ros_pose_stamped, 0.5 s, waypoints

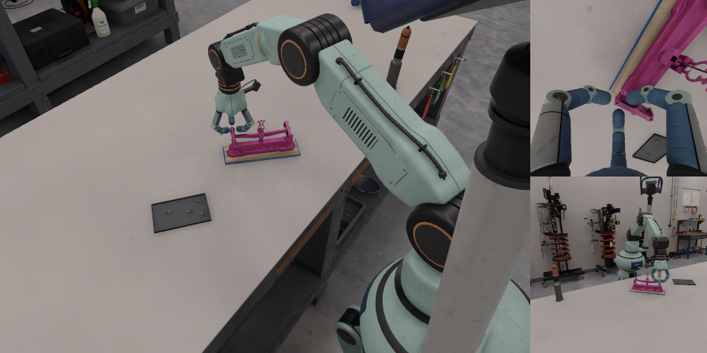R 617 -195 78, 5 -4 -100, -71 70 -6, 24, tips 0 -20 132, 17 10 132, -17 10 132. Base. Camera -15 472 836, 42 -55 -73, -80 -60 -1
pose: {position: {x: 0.6169, y: -0.1949, z: 0.0777}, orientation: {x: -0.387, y: 0.922, z: -0.027, w: 0.015}}
gripper: {position: 0.0241}
thumb: {thumb_x: 0.0000, thumb_y: -0.0203, thumb_z: 0.1323}
index: {index_x: 0.0174, index_y: 0.0101, index_z: 0.1325}
middle: {middle_x: -0.0170, middle_y: 0.0099, middle_z: 0.1325}
base: {forward: 0.0000, left: 0.0000, turn_left: 0.000}

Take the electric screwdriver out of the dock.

pose: {position: {x: 0.6169, y: -0.1949, z: 0.0844}, orientation: {x: -0.387, y: 0.921, z: -0.031, w: 0.016}}
gripper: {position: 0.0271}
thumb: {thumb_x: 0.0000, thumb_y: -0.0213, thumb_z: 0.1323}
index: {index_x: 0.0191, index_y: 0.0109, index_z: 0.1326}
middle: {middle_x: -0.0184, middle_y: 0.0109, middle_z: 0.1326}
base: {forward: 0.0000, left: -0.0006, turn_left: 0.000}
